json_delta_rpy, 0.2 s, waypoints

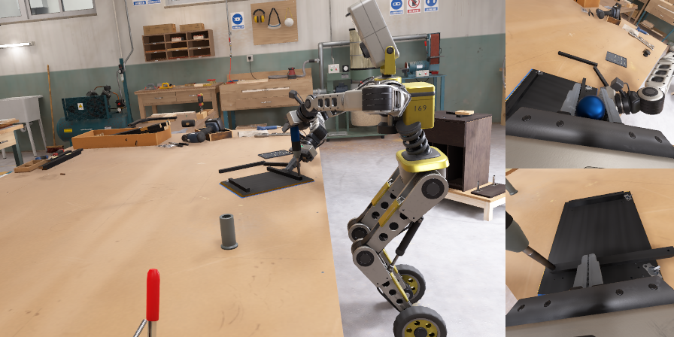R 443 99 38, 60 56 -57, 68 -73 0, 1. L 429 134 211, 51 -69 -52, -79 -61 4, 34. Base. Camera 317 1846 521, 15 -95 -26, -99 -13 -8

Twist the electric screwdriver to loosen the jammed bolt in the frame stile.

{"right": {"position": {"x": -0.7, "y": 1.6, "z": 1.0}, "rotation": {"roll": -0.1, "pitch": 0.1, "yaw": 0.3}, "grip": 0.05}, "left": {"position": {"x": 0.9, "y": 0.4, "z": 0.2}, "rotation": {"roll": 1.0, "pitch": -1.3, "yaw": 0.0}, "grip": 0.00}}
